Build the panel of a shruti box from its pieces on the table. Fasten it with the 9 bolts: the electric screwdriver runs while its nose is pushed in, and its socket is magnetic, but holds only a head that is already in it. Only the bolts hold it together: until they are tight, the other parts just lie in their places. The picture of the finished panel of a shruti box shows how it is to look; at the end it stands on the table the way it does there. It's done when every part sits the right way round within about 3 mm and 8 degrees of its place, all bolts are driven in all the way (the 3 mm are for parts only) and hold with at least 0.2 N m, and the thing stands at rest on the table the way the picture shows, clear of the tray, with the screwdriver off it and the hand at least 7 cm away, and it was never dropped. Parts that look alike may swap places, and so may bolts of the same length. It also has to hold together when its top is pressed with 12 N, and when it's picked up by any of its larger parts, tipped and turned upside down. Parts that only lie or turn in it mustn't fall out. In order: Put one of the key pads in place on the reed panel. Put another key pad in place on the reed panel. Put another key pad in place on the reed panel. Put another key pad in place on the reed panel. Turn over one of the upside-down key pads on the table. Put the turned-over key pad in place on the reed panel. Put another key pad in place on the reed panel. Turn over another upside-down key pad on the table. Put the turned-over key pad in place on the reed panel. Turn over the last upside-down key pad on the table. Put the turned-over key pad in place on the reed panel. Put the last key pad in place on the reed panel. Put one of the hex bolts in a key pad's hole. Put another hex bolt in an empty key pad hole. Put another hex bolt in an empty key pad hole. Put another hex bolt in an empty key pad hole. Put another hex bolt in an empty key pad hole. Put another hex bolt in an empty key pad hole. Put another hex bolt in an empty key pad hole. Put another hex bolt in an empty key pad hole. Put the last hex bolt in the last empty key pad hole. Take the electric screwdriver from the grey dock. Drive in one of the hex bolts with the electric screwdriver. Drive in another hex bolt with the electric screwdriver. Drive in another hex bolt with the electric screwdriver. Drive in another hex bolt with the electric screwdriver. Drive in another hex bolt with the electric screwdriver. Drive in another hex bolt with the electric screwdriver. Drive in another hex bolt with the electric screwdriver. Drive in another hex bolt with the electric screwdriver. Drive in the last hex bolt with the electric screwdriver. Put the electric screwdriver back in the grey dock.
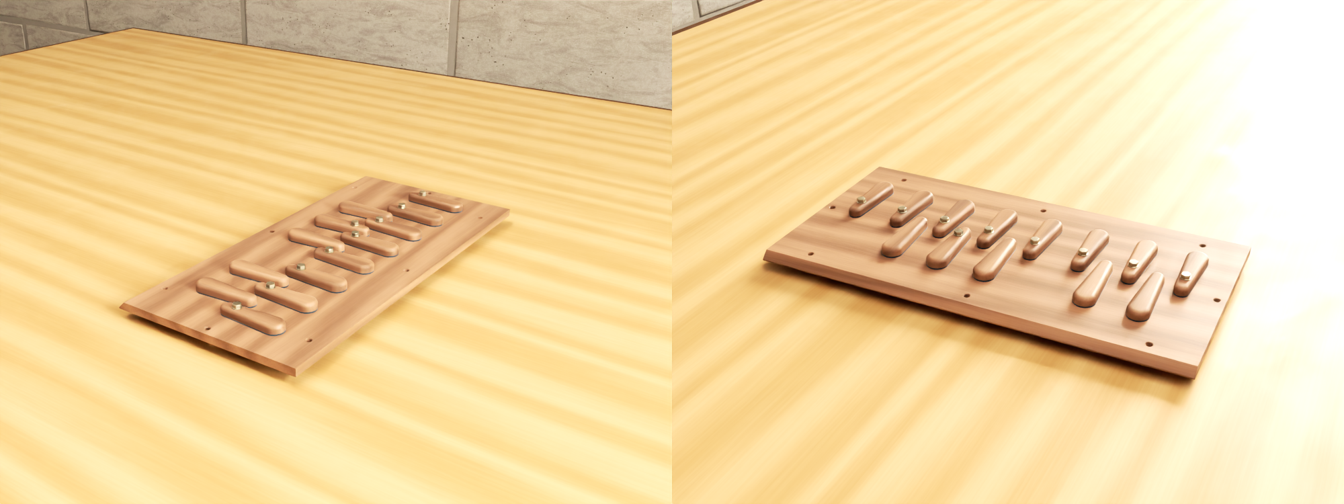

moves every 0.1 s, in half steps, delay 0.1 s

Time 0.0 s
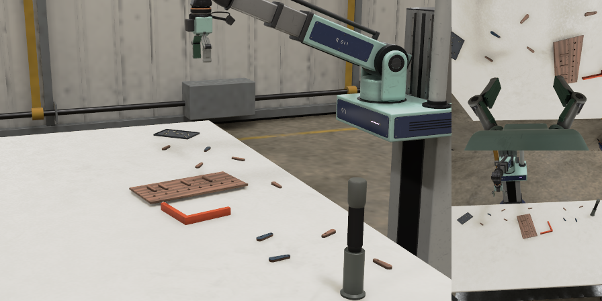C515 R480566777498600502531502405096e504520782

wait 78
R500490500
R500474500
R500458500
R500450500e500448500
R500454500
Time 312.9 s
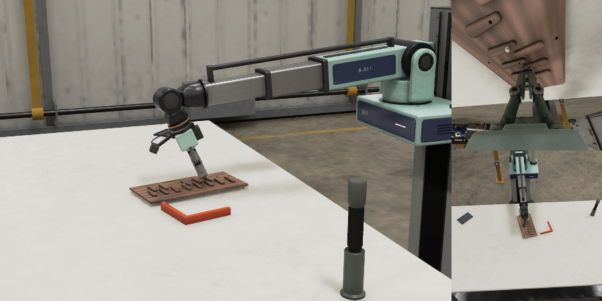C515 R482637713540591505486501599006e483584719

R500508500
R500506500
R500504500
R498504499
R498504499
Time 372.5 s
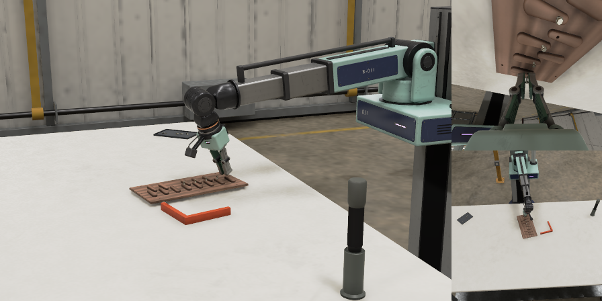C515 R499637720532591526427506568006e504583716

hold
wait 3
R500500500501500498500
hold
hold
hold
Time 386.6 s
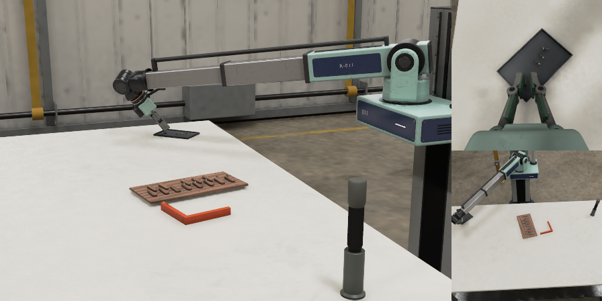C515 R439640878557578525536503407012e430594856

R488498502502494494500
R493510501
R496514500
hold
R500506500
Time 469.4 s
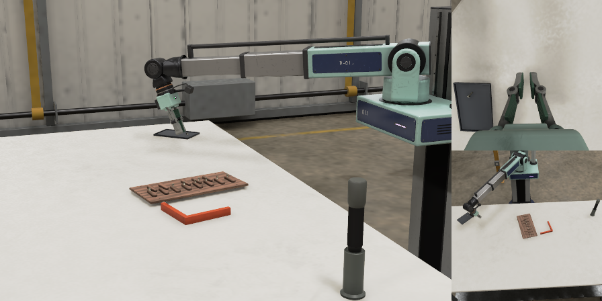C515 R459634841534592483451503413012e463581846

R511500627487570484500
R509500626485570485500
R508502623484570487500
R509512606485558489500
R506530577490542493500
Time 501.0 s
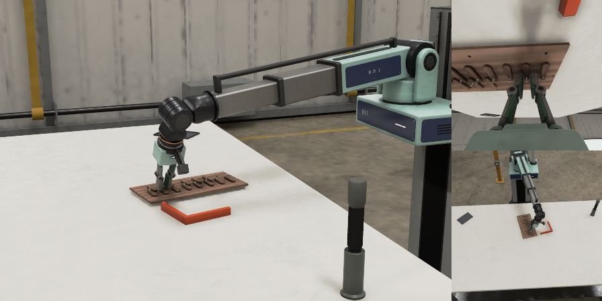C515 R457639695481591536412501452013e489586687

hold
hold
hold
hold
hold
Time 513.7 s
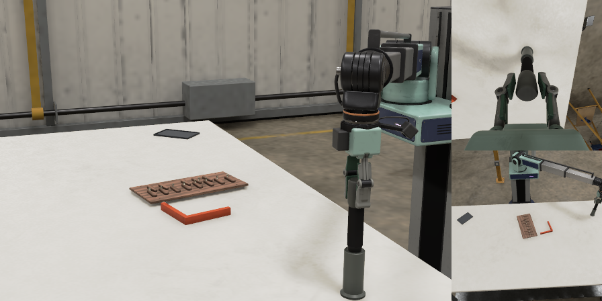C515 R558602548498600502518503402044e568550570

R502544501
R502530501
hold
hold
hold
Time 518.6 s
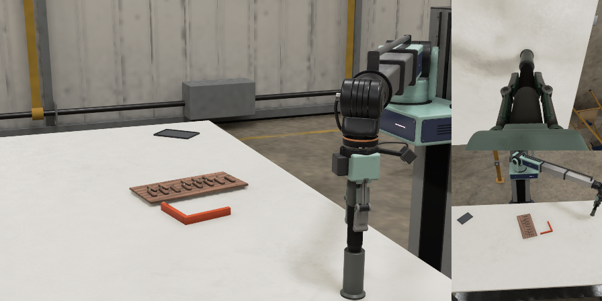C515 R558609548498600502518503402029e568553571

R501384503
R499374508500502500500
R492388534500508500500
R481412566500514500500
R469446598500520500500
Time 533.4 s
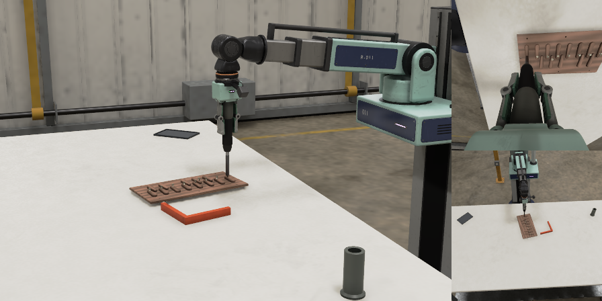C515 R501607724501600504412503452029e523554731

hold
hold
hold
hold
hold
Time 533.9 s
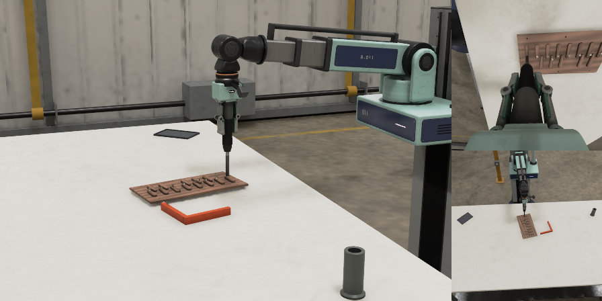C515 R501607724501600504412503452029e523554731

hold
hold
R498508499
R498510499
hold
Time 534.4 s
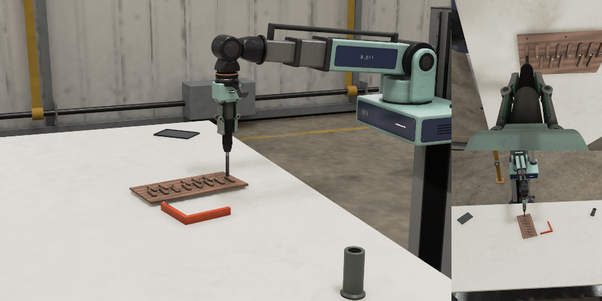C515 R501608724501600504412503452029e523555731

R500510500
hold
R500510500
R498510499
R498510499
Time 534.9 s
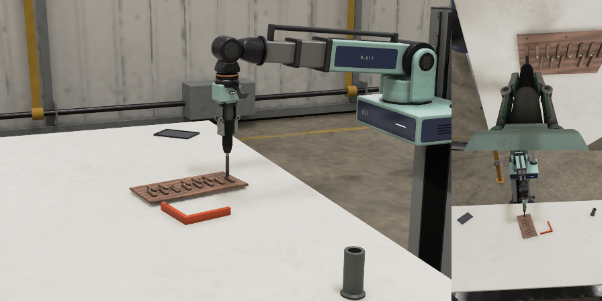C515 R501608724501600504412503452029e523555731

R498512499
hold
hold
R498512499
hold
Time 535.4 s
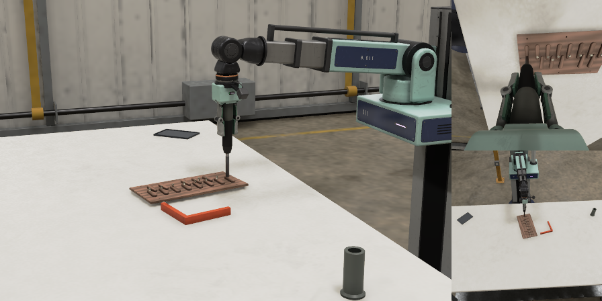C515 R501608724501600504412503452029e523555731

R500512500
hold
R500514500
hold
R498512499
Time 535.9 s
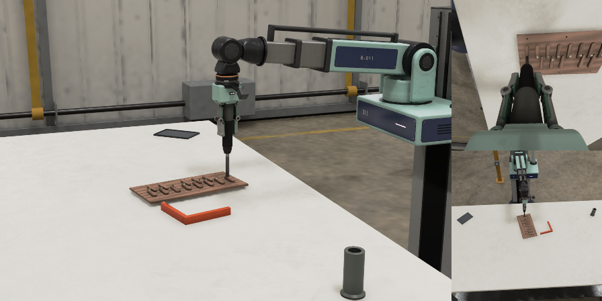C515 R501609724501600504412503452029e524556731

hold
hold
R498514499
hold
hold
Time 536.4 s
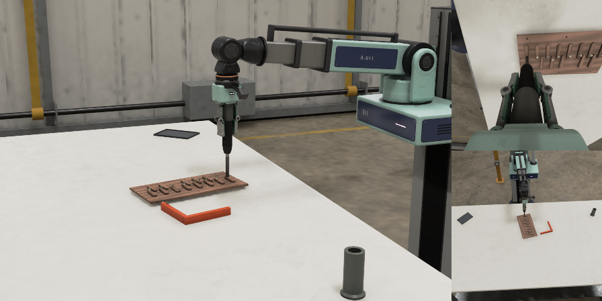C515 R501609724501600504412503452029e523556731

hold
hold
R498512499
hold
hold
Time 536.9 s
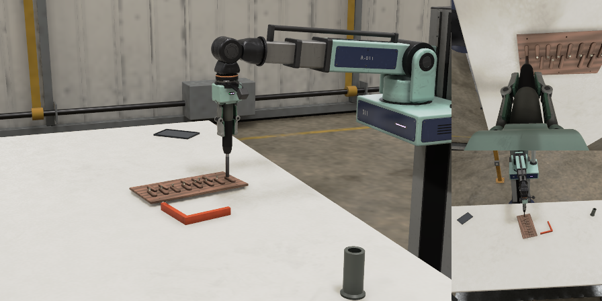C515 R501609724501600504412503452029e523556731

hold
hold
hold
hold
hold
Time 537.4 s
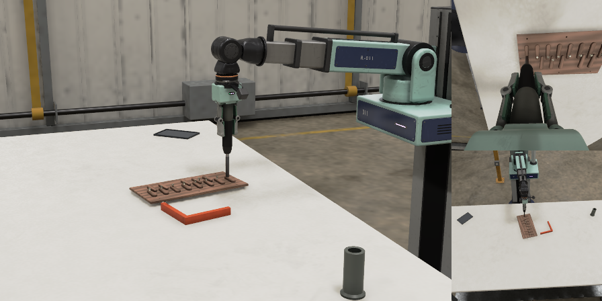C515 R501609724501600504412503452029e523556731

hold
hold
hold
hold
hold
hold
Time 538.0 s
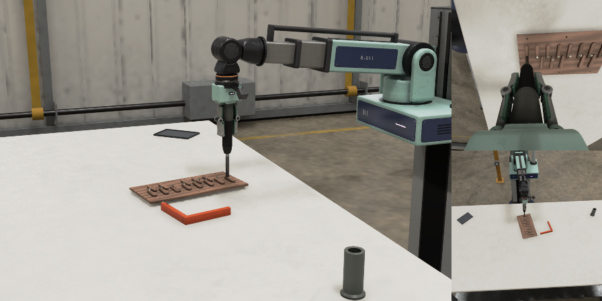C515 R501609724501600504412503452029e523556731

hold
R500512500
R502504505495500502500
R504498515488500503500
R508498532475500507500
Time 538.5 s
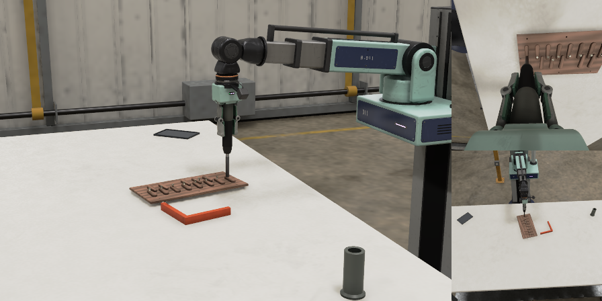C515 R501608724501600503412502452029e524555733

R512502544463500510500
R515508552456500512500
R516514555455500513500
R514520554455500513500
R513518551459500511500
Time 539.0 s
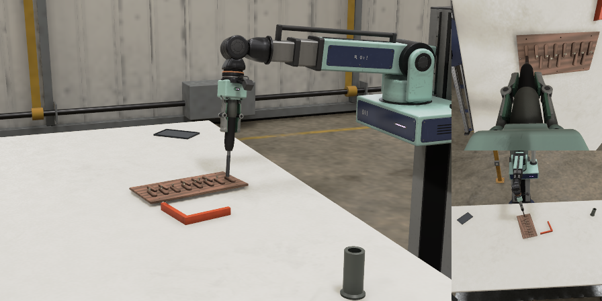C515 R504610735493596474413481454029e533559758

R508506536473500508500
R503494519490502502500
R494482499503500497500
R480474485510498491500
R461476470520496485500
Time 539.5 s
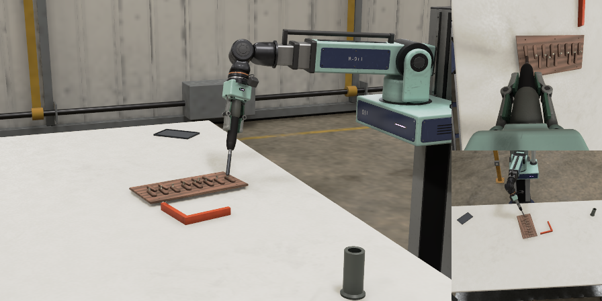C515 R505610740490591461414472458029e534560764

R445480455527496479500
R436484446530496476500
R439488445530496476500
R449492456524498480500
R464494467517498486500
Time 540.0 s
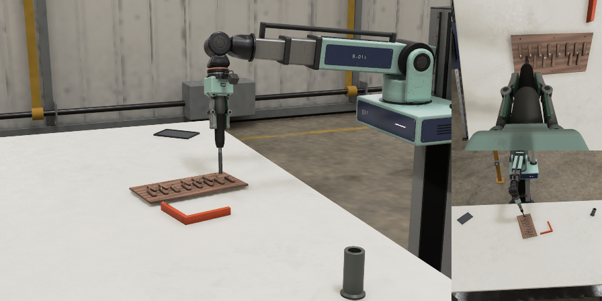C515 R492606730506598480412496452029e512554746

R481496483509500493500
hold
hold
hold
hold
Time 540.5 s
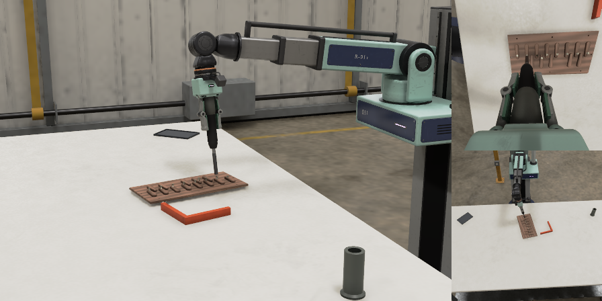C515 R489605727511598485412502452029e507553742

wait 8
R500500500
R500504500
R500506500
hold
R500502500
R500502500
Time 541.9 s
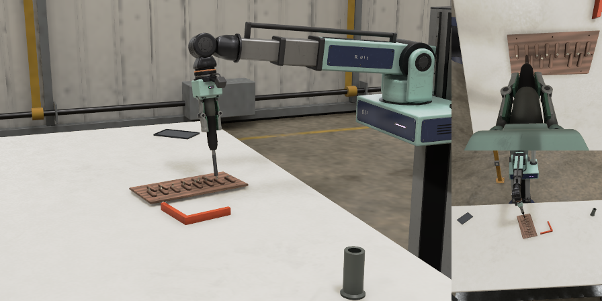C515 R489607727511598485412502452029e507554742

R500504500
R500498500
hold
hold
hold
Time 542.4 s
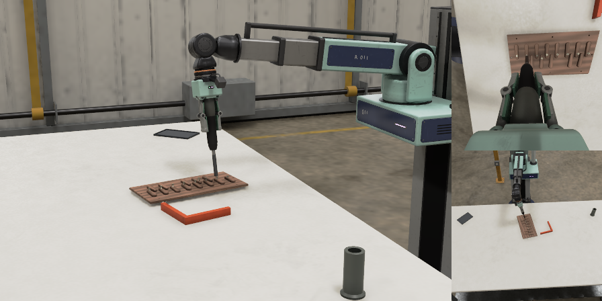C515 R489607727511598485412502452029e507554742

hold
hold
hold
hold
hold
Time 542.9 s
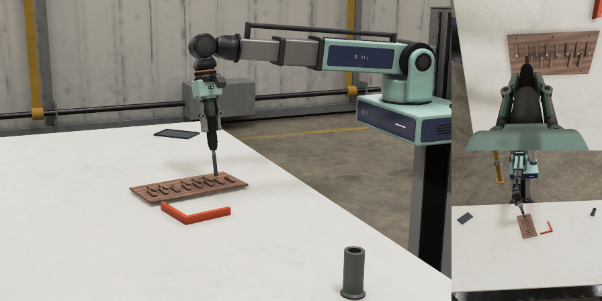C515 R489607727511598485412502452029e507554742

hold
hold
hold
R501500498
R502500494
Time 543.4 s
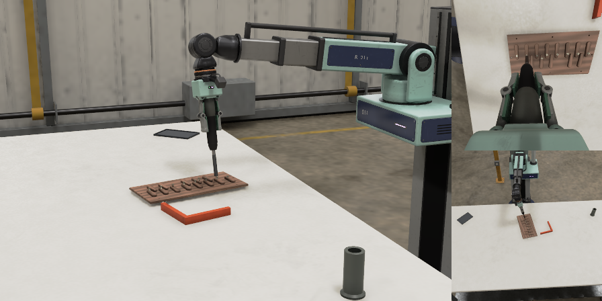C515 R489607727511598485412502452029e507554742

R505502493
R505502493
R505502493
R505500493
R508500486507500503500
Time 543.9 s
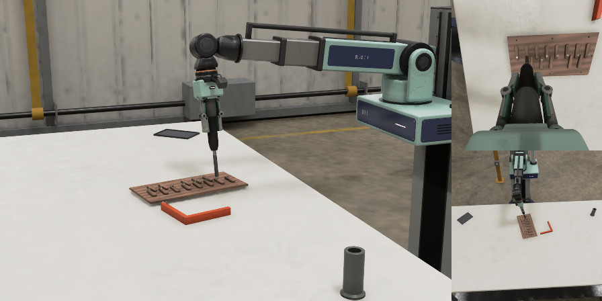C515 R490607726510598486412502452029e508554741

R510498481513500506500
R513498475517500507500
R513500475518500508500
R512502477518500510500
R511502479516500509500
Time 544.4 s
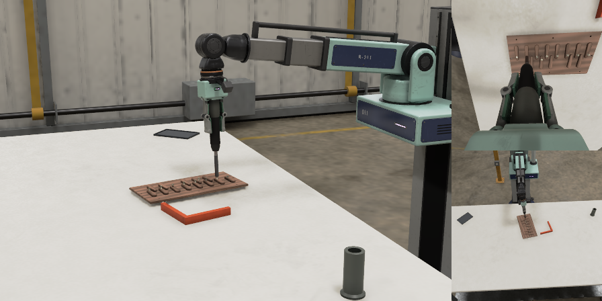C515 R492606721504600499412503452029e514553731

R506500487510500507500
hold
hold
hold
hold
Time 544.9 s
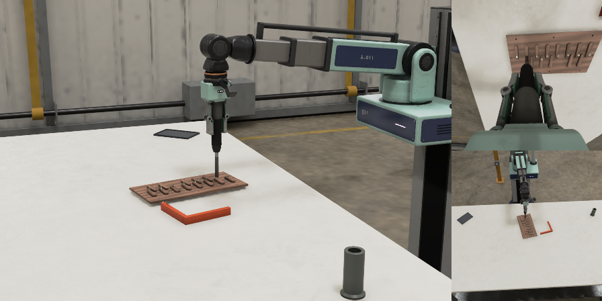C515 R493606719501600503412503452029e516553727

hold
hold
hold
hold
hold
hold
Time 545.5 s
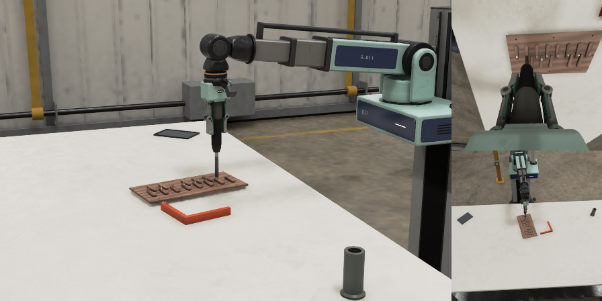C515 R493606719501600503412503452029e516553727

hold
hold
R500500500
R500504500
R500510500
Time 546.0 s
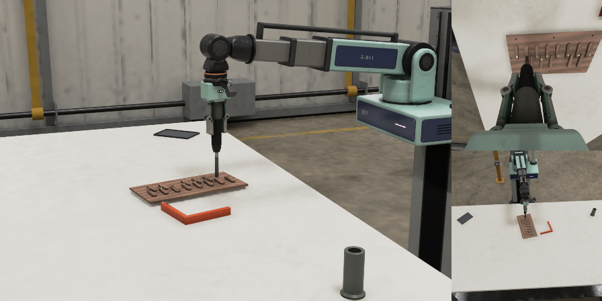C515 R493606719501600503412503452029e516553727

R500514500
hold
R500510500
R500510500
hold
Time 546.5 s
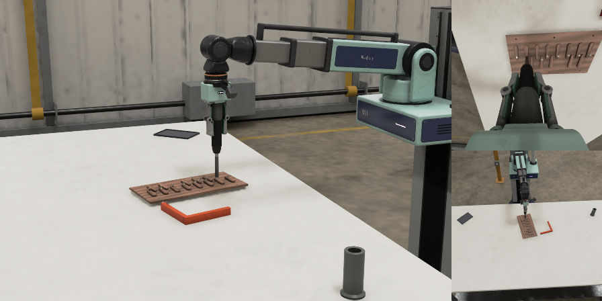C515 R493607719501600503412502452029e516554727

R500512500
hold
R500512500
hold
R500514500
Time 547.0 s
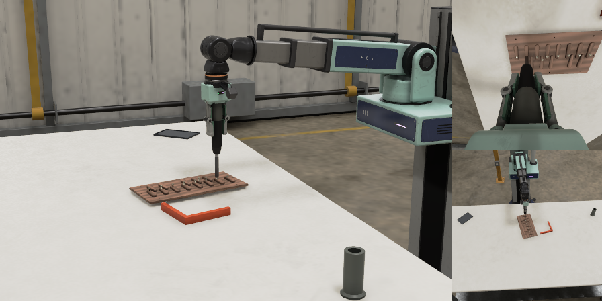C515 R493608719501600503412502452029e516555727

hold
hold
hold
hold
hold
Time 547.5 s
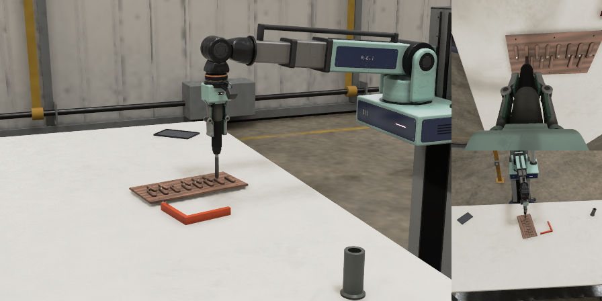C515 R493608719501600503412502452029e516555727

R500514500
hold
hold
hold
hold
